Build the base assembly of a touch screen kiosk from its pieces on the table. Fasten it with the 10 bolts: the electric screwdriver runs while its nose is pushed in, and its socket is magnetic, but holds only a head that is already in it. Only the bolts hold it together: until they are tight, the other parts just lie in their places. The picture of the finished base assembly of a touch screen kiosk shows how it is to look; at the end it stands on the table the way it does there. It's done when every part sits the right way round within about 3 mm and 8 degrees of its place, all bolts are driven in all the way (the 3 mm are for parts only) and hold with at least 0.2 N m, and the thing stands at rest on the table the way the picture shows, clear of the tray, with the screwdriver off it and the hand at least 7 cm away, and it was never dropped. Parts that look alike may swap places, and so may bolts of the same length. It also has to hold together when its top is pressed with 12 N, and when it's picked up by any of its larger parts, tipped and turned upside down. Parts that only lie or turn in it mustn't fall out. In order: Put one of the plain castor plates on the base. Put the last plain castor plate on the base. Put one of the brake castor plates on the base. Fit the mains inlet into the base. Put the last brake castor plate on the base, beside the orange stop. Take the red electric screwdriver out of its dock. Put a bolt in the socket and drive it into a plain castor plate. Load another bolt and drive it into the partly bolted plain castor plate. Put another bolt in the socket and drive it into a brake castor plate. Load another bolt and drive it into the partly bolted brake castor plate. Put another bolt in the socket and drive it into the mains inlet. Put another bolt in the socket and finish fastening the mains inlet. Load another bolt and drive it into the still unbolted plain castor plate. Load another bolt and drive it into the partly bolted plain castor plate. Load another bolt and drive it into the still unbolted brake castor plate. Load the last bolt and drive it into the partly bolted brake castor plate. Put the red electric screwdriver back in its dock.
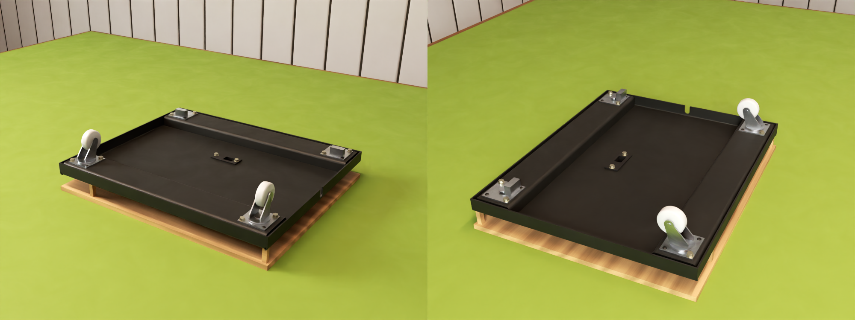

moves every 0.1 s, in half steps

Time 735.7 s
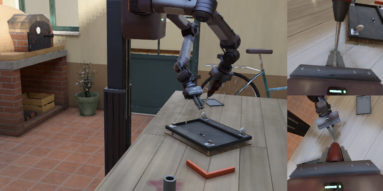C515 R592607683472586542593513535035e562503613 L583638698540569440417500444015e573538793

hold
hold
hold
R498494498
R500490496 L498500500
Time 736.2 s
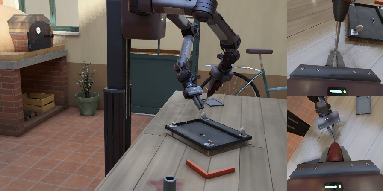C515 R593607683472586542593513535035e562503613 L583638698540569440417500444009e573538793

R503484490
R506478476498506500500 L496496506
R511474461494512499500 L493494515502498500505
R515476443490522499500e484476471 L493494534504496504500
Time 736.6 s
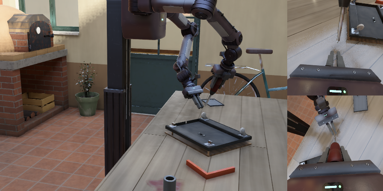C515 R595602677475588541595514528035e561500610 L582637700540570441417500444009e572538794

R516480427486530499500 L498494550507496509500e499468530
R517484415482536498500e475480460 L510498569513492511497
R519486411480540500500 L521500582517490515500e496454546
R522484408478542498500e475480466 L530500593518488520500
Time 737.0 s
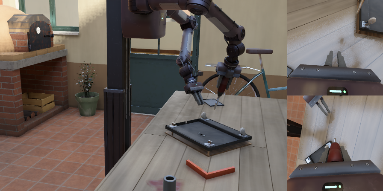C515 R600600658487593533599515498035e555495600 L585638717536580451421498438014e571528802

R514492407478544498500 L530506599520488520507e488452543
R518486409478544496500e476480474 L534504599522486520500
R512490407478542500500 L530506601522488522500e487464531
R520480405478542498500e483482485 L534504597520488520500
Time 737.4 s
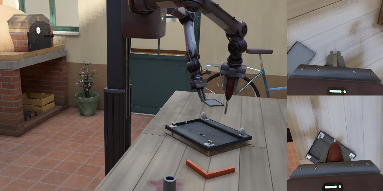C515 R604598637497598519592510463035e549492593 L593639739526591468428496431011e568517810

R514486403478544500500 L528510599520486520500
R518482405480542498500 L530504597520486520500
R512490409480540498500 L526504599522488520500
R509498420482534498500e498496500 L526502599522488520500
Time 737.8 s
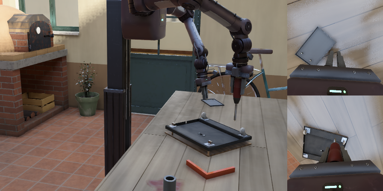C515 R608595617502600504576501435035e545490590 L599640761514598485436497423011e566513813

R505508436486526499500 L528502597520488520500e517490489
R503520460490518499500 L529504591518488520500
R506530478494510498500 L526508578519488518500
R503534490 L515518557515492513500
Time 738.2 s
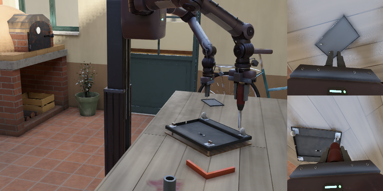C515 R609601609503600497568496427035e546491591 L605642780501600499443500418011e570512811

R502524496 L511520537509496507500
R498514498500500500500 L502520520
R496506500 L497516508
L496508502500500500500
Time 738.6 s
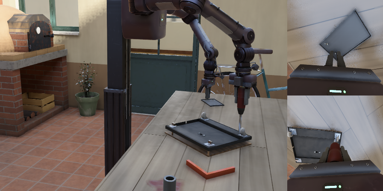C515 R610604609503600497568496427035e548494591 L606647784499600502444501417011e572515808

R498496500
hold
hold
hold
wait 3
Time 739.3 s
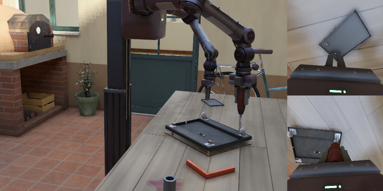C515 R610604609503600497568496427035e548494592 L606647783499600502444501417011e572515808

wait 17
R498500500 L498500500
R496504500 L498506500500498500500
R496506500 L496512498
R496504498 L496512498
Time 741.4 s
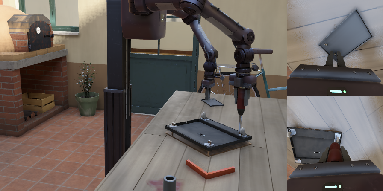C515 R610606609503600498568496427035e548495592 L606649783499600501445500416011e573516807

R496502498 L498510500
R498500498 L498508500
L498504500500500500489
R496496500
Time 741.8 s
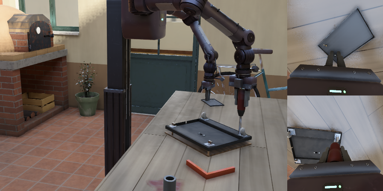C515 R610606609503600498568497427035e548495592 L606650783499600501445500416011e573517806

R496496502
R494496501
R494496499
R496498496
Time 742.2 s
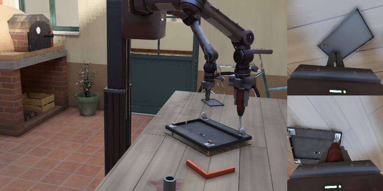C515 R610606609503600497568496427035e548495591 L606650783498600501445500416006e573517806

R498498496
R500498498
R500496502
R500496504
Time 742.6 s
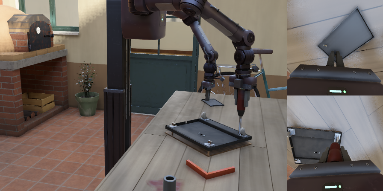C515 R610607608503600498568497427035e548496592 L606650783498600501445500416006e573517806

R498496504
R494496501
R494496499
R496498496
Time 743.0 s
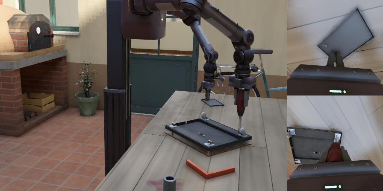C515 R610606609503600497568496427035e548496591 L606650783498600501445500416006e573517806

R499498494
R502498496
R502498500
R500496502
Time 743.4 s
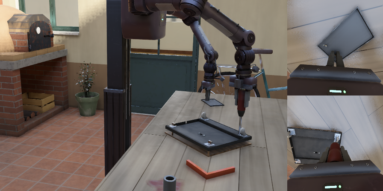C515 R610607608502600498568497427035e548496592 L606650783498600501445500416006e573517806

R496496502
R494498499
hold
hold
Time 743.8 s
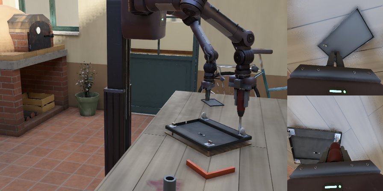C515 R610607608503600498568496427035e548496592 L606650783498600501445500416006e573517806

hold
hold
hold
hold
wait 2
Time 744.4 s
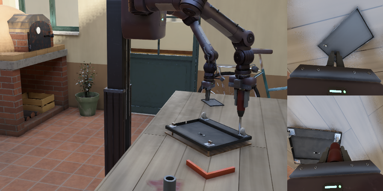C515 R610607608503600498568496427035e548496591 L606650783498600501445500416006e573517806

R498498500 L498502500
R498500500 L498500496
R496504500 L501500490
R496506500 L503500482
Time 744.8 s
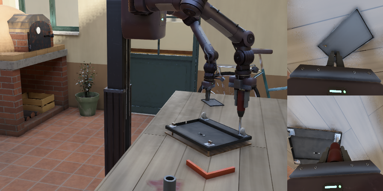C515 R610607609503600498568496427035e548496592 L607650783498600502445501416006e574517806

R496508500 L506500480
R496510498 L503500484500500500514
R498510498 L503502486500500498509
hold
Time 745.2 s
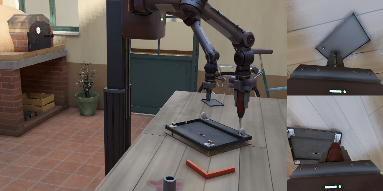C515 R610608608503600498568497427035e548497592 L607650780499600502445501416006e575518805

hold
hold
R496508498
hold
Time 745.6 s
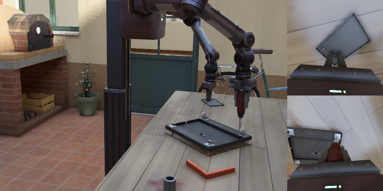C515 R610608609503600497568496427035e549497593 L608650780499600502445501416015e575518805

hold
hold
hold
hold
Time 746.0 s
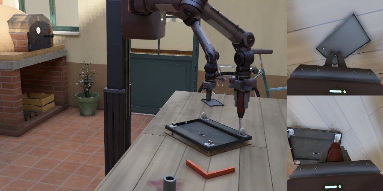C515 R610608608503600498568496427035e549497592 L608650780499600502445501416015e575518805

hold
hold
R496508500
hold
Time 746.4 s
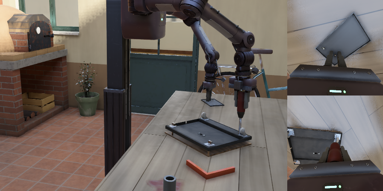C515 R610609609503600497568496427035e549497592 L608650780499600502445501416015e575518805

hold
hold
hold
R496508498
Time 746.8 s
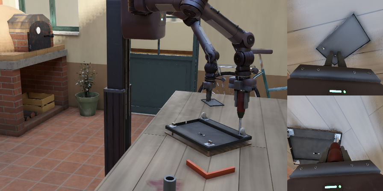C515 R610609609503600497568496427035e549497593 L608650780499600502445501416015e575518805

hold
hold
hold
hold
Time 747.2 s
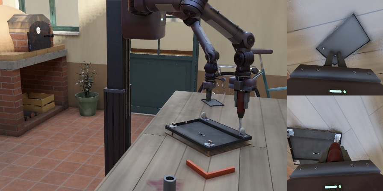C515 R610609609503600497568496427035e549497593 L608650780499600502445501416015e575518805

hold
R496508498
hold
hold
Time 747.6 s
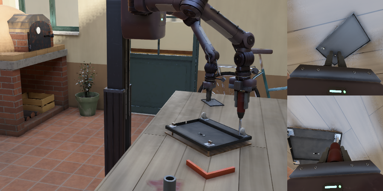C515 R610609608503600498568496427035e549497593 L608650780499600502445501416015e575518805

hold
hold
hold
R496508498
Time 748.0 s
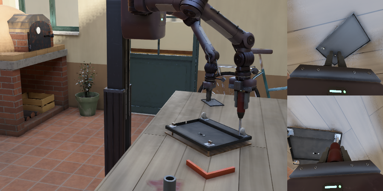C515 R610609608503600498568496427035e549497593 L608650780499600502445501416015e575518805

hold
hold
hold
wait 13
R496504498 L496500498
